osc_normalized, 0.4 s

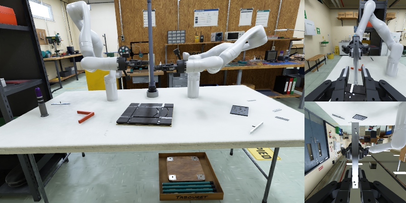R 429 -22 329, 0 100 0, -100 0 0, 13. L 431 52 299, 1 -100 0, -100 -1 0, 30. Camera 1373 41 430, -94 -3 -33, -2 100 -4

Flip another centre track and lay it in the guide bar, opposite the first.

[0.000, 0.001, 0.000, 0.000, 0.000, 0.000, 0.81, -0.009, -0.138, -0.002, -0.014, 0.003, -0.001, 0.30]
